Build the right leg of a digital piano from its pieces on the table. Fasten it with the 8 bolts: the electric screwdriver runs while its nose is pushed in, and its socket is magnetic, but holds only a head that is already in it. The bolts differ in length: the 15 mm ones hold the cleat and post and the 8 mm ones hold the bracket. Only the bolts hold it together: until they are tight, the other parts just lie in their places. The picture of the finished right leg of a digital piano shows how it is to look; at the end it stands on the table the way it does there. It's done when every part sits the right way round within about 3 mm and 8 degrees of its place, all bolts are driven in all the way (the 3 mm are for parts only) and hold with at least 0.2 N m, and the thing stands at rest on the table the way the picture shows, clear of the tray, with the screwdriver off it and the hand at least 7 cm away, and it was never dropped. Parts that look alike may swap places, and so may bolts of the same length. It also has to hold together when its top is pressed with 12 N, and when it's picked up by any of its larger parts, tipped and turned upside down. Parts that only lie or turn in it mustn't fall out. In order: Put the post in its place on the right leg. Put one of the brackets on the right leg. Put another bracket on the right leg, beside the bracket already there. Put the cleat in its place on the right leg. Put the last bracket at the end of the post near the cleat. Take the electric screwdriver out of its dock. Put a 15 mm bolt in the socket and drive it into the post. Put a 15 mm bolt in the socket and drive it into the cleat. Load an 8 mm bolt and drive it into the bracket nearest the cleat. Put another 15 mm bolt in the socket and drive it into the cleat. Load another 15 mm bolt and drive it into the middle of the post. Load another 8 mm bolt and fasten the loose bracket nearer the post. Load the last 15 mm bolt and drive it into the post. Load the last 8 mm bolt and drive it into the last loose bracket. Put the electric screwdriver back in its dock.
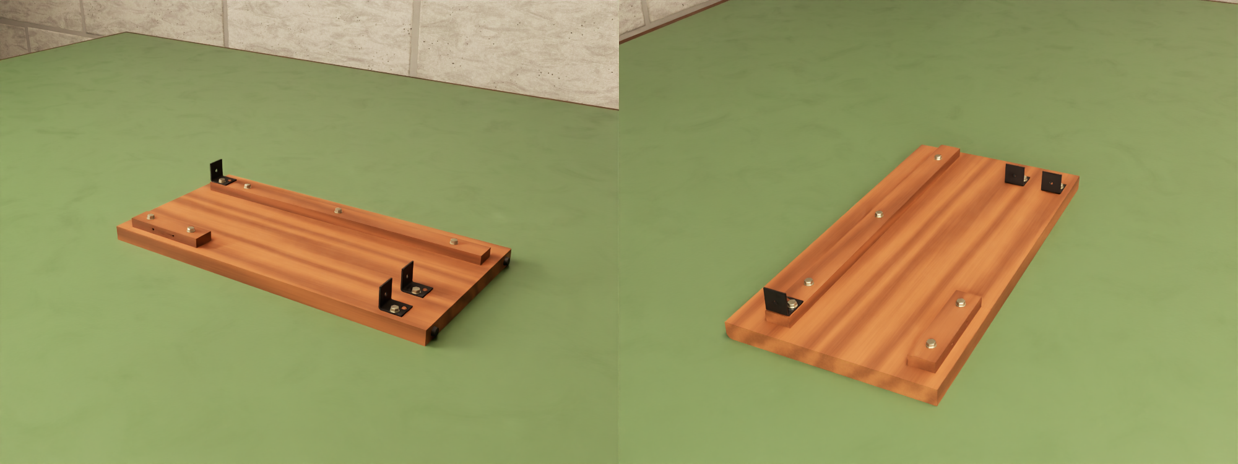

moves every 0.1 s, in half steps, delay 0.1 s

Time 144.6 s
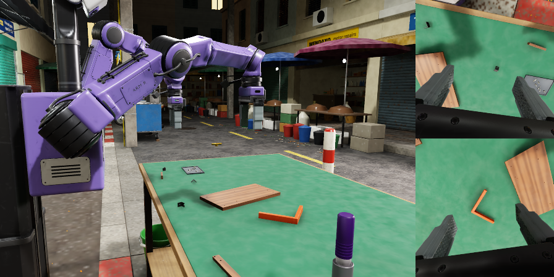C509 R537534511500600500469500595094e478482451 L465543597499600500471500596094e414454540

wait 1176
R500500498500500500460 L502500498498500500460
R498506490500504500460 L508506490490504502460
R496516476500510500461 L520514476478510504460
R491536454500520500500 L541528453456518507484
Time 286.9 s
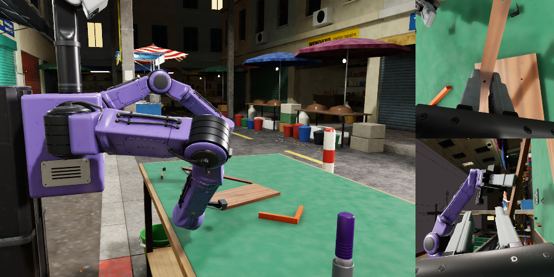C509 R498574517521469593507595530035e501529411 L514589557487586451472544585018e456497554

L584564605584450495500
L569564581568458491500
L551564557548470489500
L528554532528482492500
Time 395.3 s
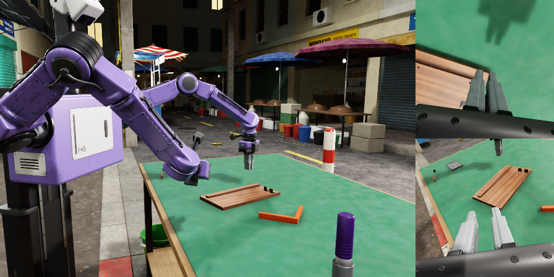C509 R496569497519538591598501479025e435487413 L546593611499600501570500571008e478497584

R501500536500492500500 L463500551500492500500 B500500567
R499500534498492500500 L465500547500492500500 B500500572
R496500532500494500500 L465500539500492500500 B500500578
R494498526500494500500 L466498533500492500500e488494510 B500500582
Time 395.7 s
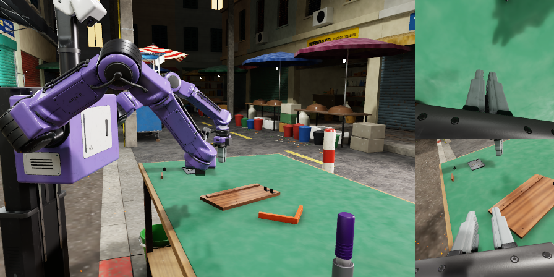C509 R494569529493538592600502507025e457489434 L510593653499600501548500588008e451495610

R492500522500494500500 L468498526500494500500 B500500584
R494498516 L472498518500496500500 B500500586
R494500512500496500500 L478500512500496500500 B500500587
R494500510 L484500508 B500500587
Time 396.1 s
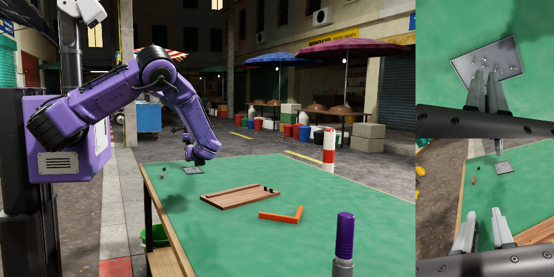C509 R484569555471538588595502531025e469489451 L470593679499600500526500597008e429494621

B500500586
B500500585
R502498496 L504498498 B500500582
R506498492500502500500 L512498496500502500500 B500500578
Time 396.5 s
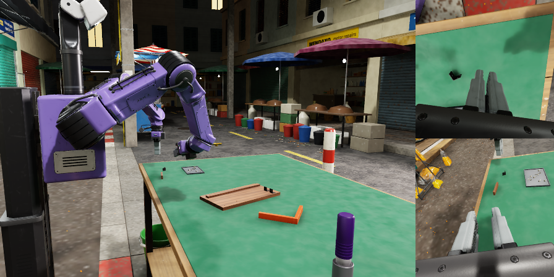C509 R466569582447538576583502556025e481490481 L418593697499600500497500600008e391494631

R510498488500504500500 L522498494500504500500 B500500573
R514500486 L532498494 B500500567
R518500484500506500500 L540498493500506500500 B500500561
R522500482500506500500e504492484 L546498495500506500500 B500500554
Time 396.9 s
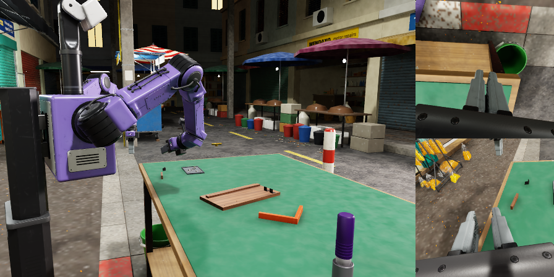C509 R451569595435538565571502570025e484489499 L384593701499600499480500598008e368495630

R524500480500508500500 L552500497500508500500 B500500547
R528500480500508500500 L558500499500508500500 B500500538
R530500478500510500500 L562500499500510500500 B500500529
R532500476500510500500 L568498499500510500500 B500500520
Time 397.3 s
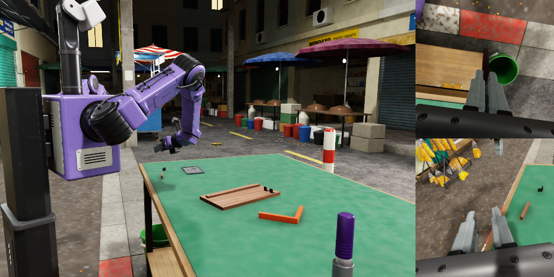C509 R445569600431539561567502575025e486488507 L371593700499600499474501596008e359496628

R534500473500510500500 L570498501502510500500 B500500512
R534500475500510500500 L570498501502510500500
R532500478500510500500 L566500499500510500500
R526498482 L554500499500508500500
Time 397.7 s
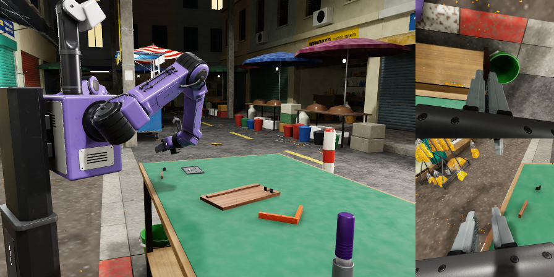C509 R447569598433539563569502573025e488487506 L376593700499600500476500597008e360498628

R518500488500504500500 L536500499
R510500494 L520500502
L508500500
hold
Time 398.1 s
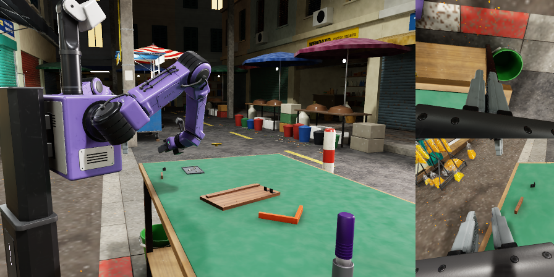C509 R451569596434539565571502571025e490487503 L382593700499600500479500598008e363499628

hold
hold
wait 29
R502500500500498500540 L502500498500498500519
R512502496500494498540 L510500490500492500500
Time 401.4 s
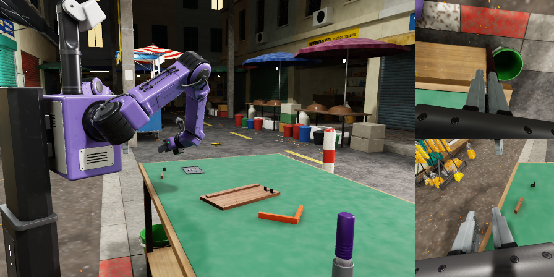C509 R451569596434539565571502571029e490487503 L382593700499600500479500598010e364499628

R526502494498486496540 L524500478500482500500
R554502489498470494533 L547504455500462500500
R582502483498454492500 L571508435500442500500
R602502478498442490500 L589512417500426500500
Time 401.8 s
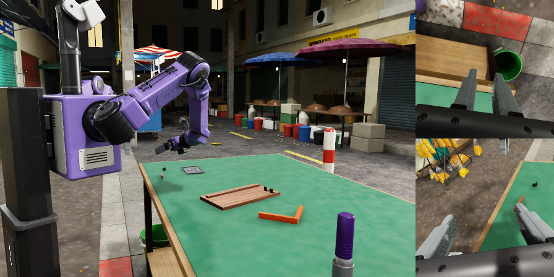C509 R458569595427541555560500580093e489488505 L389594694500600500462500592027e368495625

R606504476496440490500 L599512405500418500500
R588506479496450492500 L600512398500414500500
R562506485498464494500 L596510399498412500500
R534504491 L599510401498410498500
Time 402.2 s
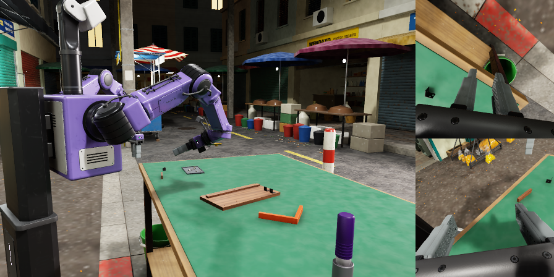C509 R473570592416545530534500594093e491498511 L405596678499600500423500564027e382489616

L603506402498410498500
R504500500500498500500 L605504402498410500500
L605504404500412500500
L601510408500420500500
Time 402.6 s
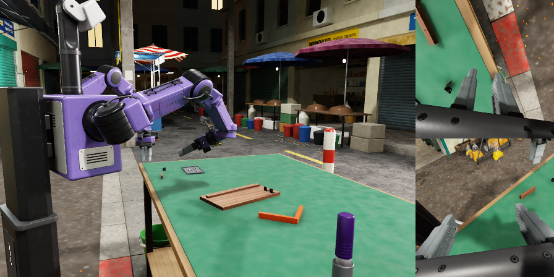C509 R475570591415546527530499595093e492500512 L422597662500600499402500518027e396487605

L595520415500432500500
L585536423498452498500
L573550431498472498500
L555548447
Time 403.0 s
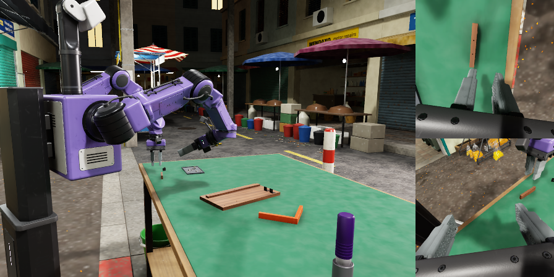C509 R475570591415546527530499595093e492500512 L437602649500600499401500486027e405491596

L537536463500496500500e518520492
L520518480
hold
hold
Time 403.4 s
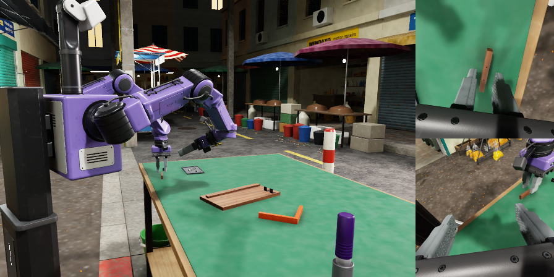C509 R475570591415546527530499595093e492500512 L442606644500600499401500484027e408494594

hold
L500500500
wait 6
L500502500
L500508500
L502516500
L502526500
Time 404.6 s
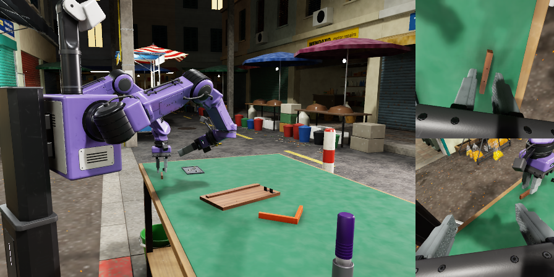C509 R475570591415546527530499595093e492500512 L442607644500600499401500484027e408494595

L502528498
L498526496
L498518498
L498510498
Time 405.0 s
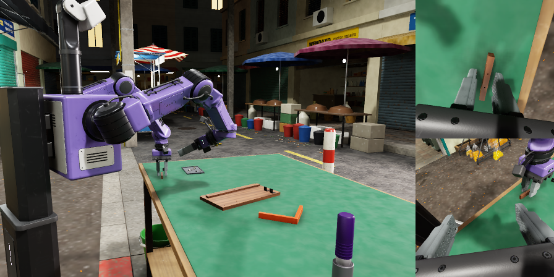C509 R475570591415546527530499595093e492500512 L442612644500600499401500484027e409497596

hold
hold
L500500498500500500473
hold
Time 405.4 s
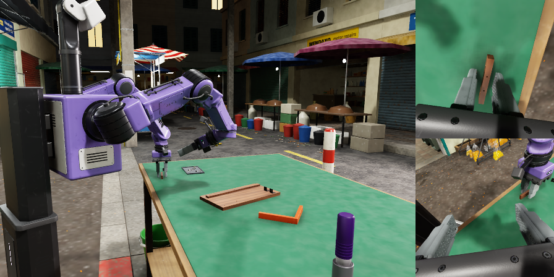C509 R475570591415546527530499595093e492500512 L442612644500600499401500484027e409497596

hold
hold
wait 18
R498500496498500496500 L500496500
R498500490496500488500 L500490500
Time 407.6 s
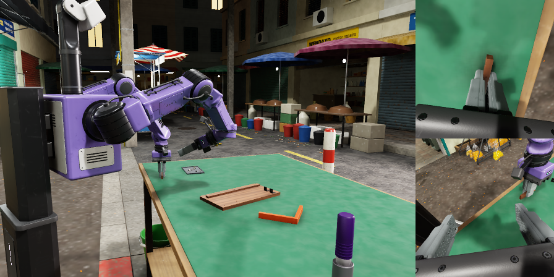C509 R475570591415546527530499595093e492500512 L442612643500600499401500484008e409497596

R494500478492500472500 L500476496
R493500462483498450500e434398497 L500460488e486468490
R489500448477498432500 L504444476500500498500
R487508440475498422500 L511438454498500496500
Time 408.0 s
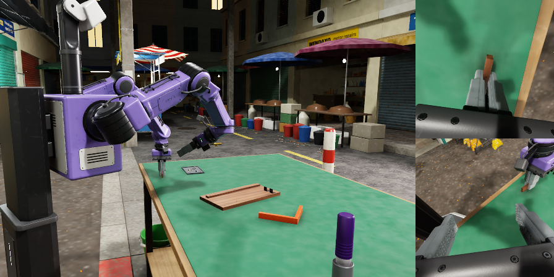C509 R474570587425561524530499595093e483486511 L442608643500600499401500484008e407493594

R483520446477500428500 L519440430496504488500e468434478
R481538460483500446500 L533450403492512476500
R480546478490500468500 L540458385487518460500
R482546492 L548468371485526442500
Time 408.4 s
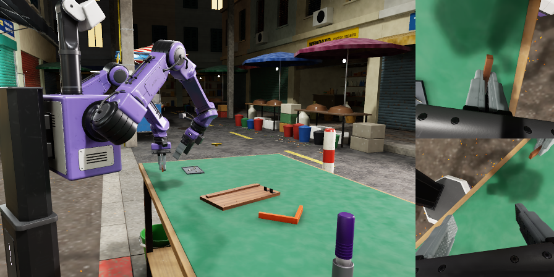C509 R472573580451586516530499595093e468474512 L445600633506600498401506486008e404484591

R486534500 L550470367485530430500
R490520502 L550470365487532422500
R494508502500500498500 L552468365489532420500
L556464363493530418500
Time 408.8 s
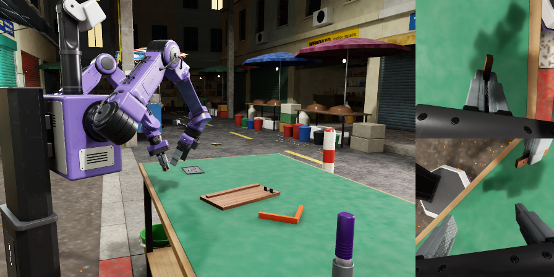C509 R469579579456589514530499596093e465474515 L453595612539591487408539499008e386477602

L556460369495526418500
L550458381497520422500e386704624
L541462405499514430500
L527470432501508446500
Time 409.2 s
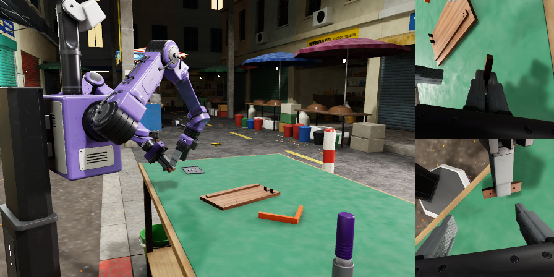C509 R469579579457589514530499596093e465474515 L463589587574562474438578512008e362507631

L515480458501504462500
L506490480
hold
L500500498
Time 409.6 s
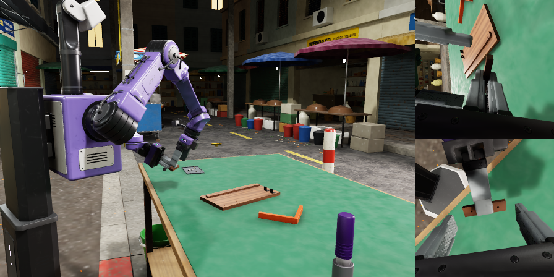C509 R469579579457589514530499596093e465474515 L466586580584546473456589514008e357520633

hold
hold
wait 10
R498504500
R494510502
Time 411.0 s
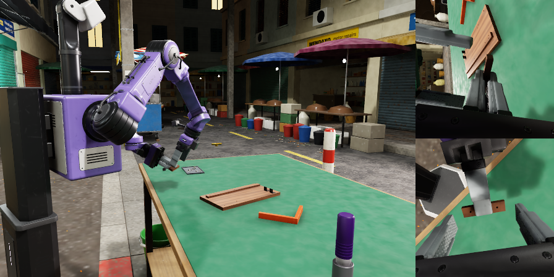C509 R469579579457589514530499596093e465474515 L466586579585546472457589514008e357521633

R486522504
R482530506
R480530504
R484526504
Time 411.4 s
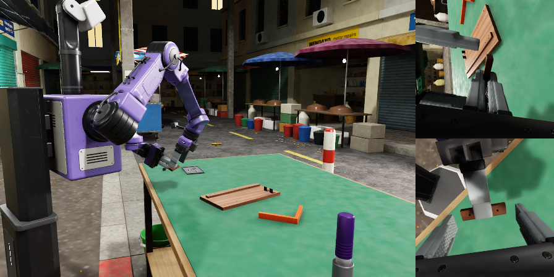C509 R467582580457589514530499596093e465476517 L466586579585546472457589514008e357521633

R490516502
R496510500
hold
hold
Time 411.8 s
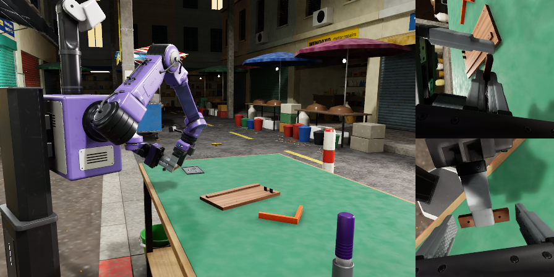C509 R465586580457589514530499596093e465477518 L466586579585546472457589514008e357521633

hold
R500500500500500500460
R500500500500500500460
R500500500500500500460
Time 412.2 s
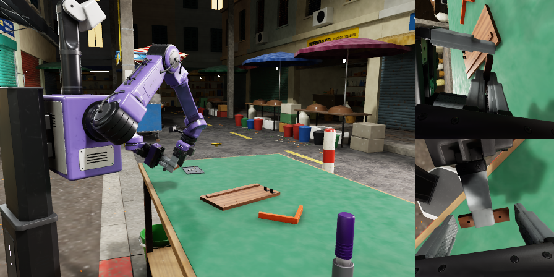C509 R465586580457589514529499596075e465477518 L466586580585546473457589514008e357521633

R500498500500500500490
R500498500500500500490
R500498500500500500490
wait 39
L500500498500502500517
hold
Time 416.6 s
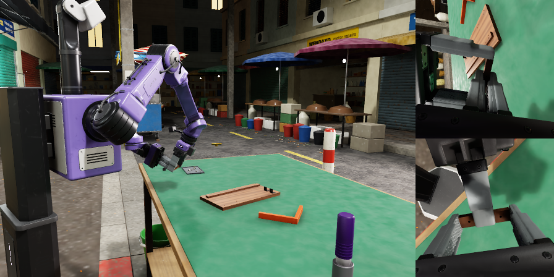C509 R465586580457589514529499596075e465477518 L466586579585545473457589514012e357521633

R500500500 L500500500
hold
L498500502
L490496502
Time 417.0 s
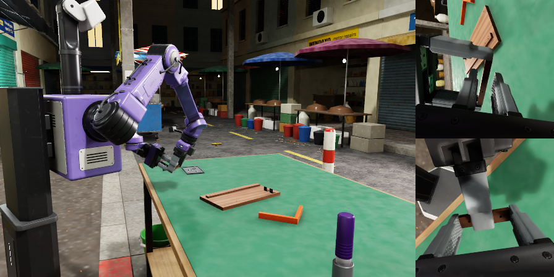C509 R466586580457589514529499596075e465477518 L466586579584545472457589514025e357521633

R500502498 L480490506
R502502498502498500500 L462480515500498502500
R508502494504490496500 L448476531498498506500
R524504482510472490500 L443480553494494514500
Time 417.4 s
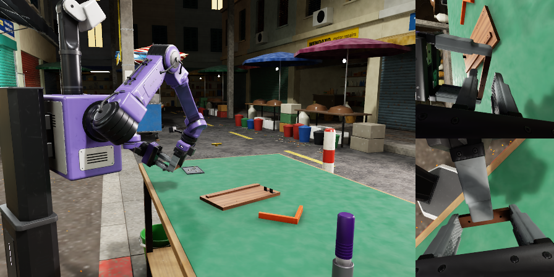C509 R466586580457589514528499596075e465477518 L461583582584546472456589514025e351518633

R544508467518452482500 L447490579490492526500
R569512451528426476500 L460508603487486540500
R589518437534406469500 L472520622487480550487
R599522429534390467500 L480530638487474556500
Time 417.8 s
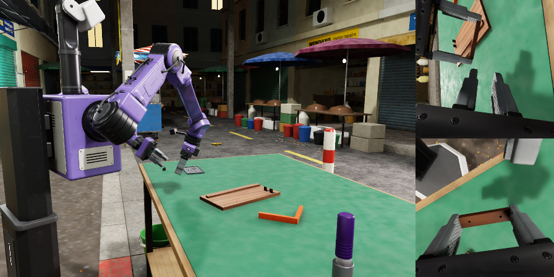C509 R475588573463592512491484598075e470477514 L453584596576559473440580505023e347502630

R603526426531384466500 L484530648489470558500
R603526426529380466500 L482528650491468558500
R603526426525378466500 L478524652493466556500
R601526426522378468500 L478526650495464556500
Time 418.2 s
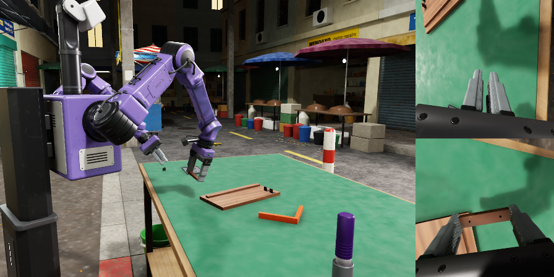C509 R492592562475596508429476566075e479477506 L450589619557579480418556488012e364483618

R603524426518376468500 L476526648497462556500
R601522428514376470500 L476530646501462556500
R599520429510376470500 L476530644503462554500
R595522433506380472500 L478528642505462552500
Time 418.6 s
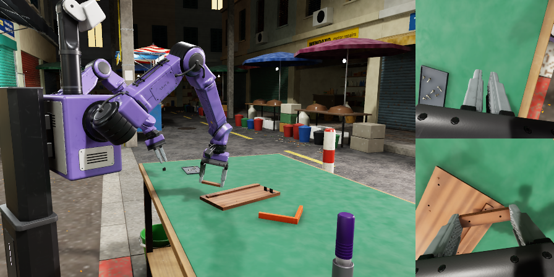C509 R509596550487599504401487501075e487480497 L445594644534593488410529468012e384482610

R589526437502390476500 L478528640507462550500
R571538451498412480500 L478530638509464546500
R551546463498436486500 L480534634511468540500
R528546480498464492500 L484538624510476530500
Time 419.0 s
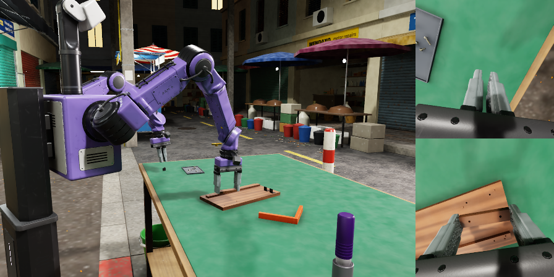C509 R521600542497600501412498452075e492483491 L442598664512599494413508452012e395493610

R510536492 L488540610508486518500
R500522498 L489534582
L491524556502498504500
L494512530
